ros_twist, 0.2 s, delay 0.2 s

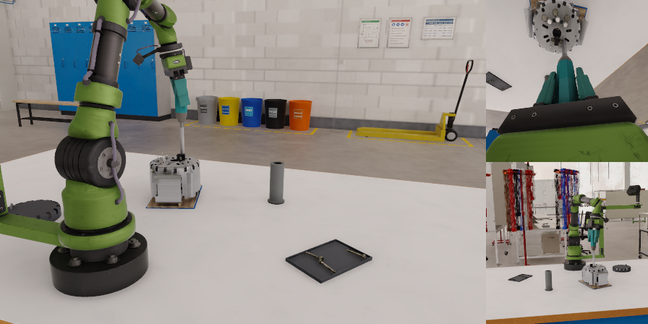R 433 51 275, 14 -16 -98, 78 63 1, 36. Camera -504 -452 383, 91 31 -26, 33 -94 1

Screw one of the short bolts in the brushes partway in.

twist: {linear: {x: 0.007, y: 0.004, z: 0.008}, angular: {x: 0.00, y: 0.00, z: 0.00}}
gripper: {position: 0.026}
